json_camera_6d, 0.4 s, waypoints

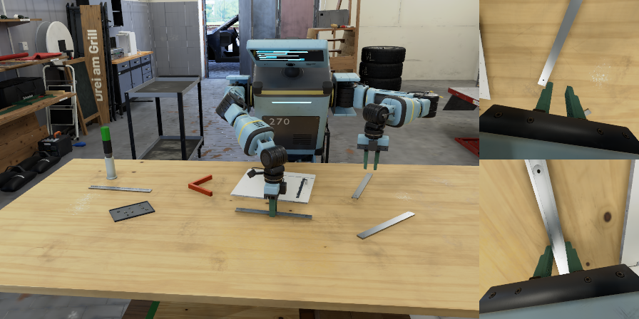R 120 186 1388, 2 94 35, 24 -35 91, 24. L 508 26 1503, 2 94 35, 95 9 -29, 25. Base. Camera 681, -2 -94 -35
{"right": {"position": [0.120, 0.186, 1.388], "rotation": [-0.969, -0.069, 0.235, 0.245, -0.345, 0.906], "gripper": 0.024}, "left": {"position": [0.508, 0.026, 1.503], "rotation": [0.306, -0.338, 0.890, 0.952, 0.087, -0.294], "gripper": 0.025}, "base": [0.000, 0.000, 0.000]}

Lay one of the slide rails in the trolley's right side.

{"right": {"position": [0.122, 0.145, 1.387], "rotation": [-0.999, 0.011, 0.041, 0.034, -0.354, 0.935], "gripper": 0.010}, "left": {"position": [0.514, 0.053, 1.434], "rotation": [0.515, -0.309, 0.800, 0.857, 0.164, -0.489], "gripper": 0.034}, "base": [0.000, 0.000, 0.000]}
